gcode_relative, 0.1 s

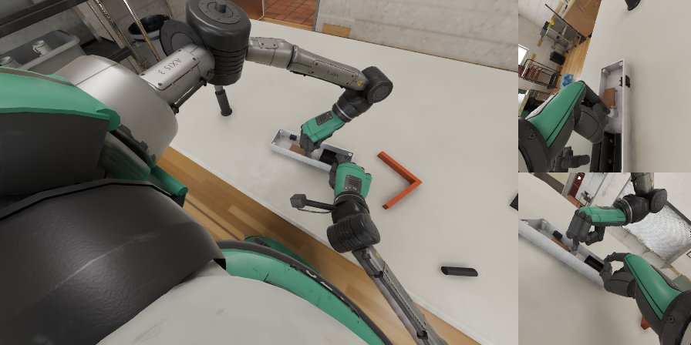R 406 23 36, 40 14 -91, 89 17 42, 0, tips 33 78 95, 29 110 121, 5 40 64, -10 38 58, -22 37 55. L 467 131 37, -10 -9 -99, 61 -80 2, 0, tips 21 -44 80, 17 -51 125, 6 -44 74, -10 -40 66, -22 -39 59. Base. Head 35 54. Camera 122 42 492, 35 34 -87, 57 -82 -9

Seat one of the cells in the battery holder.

T2 G91 G1 X-0.3 Y0.3 Z1.2
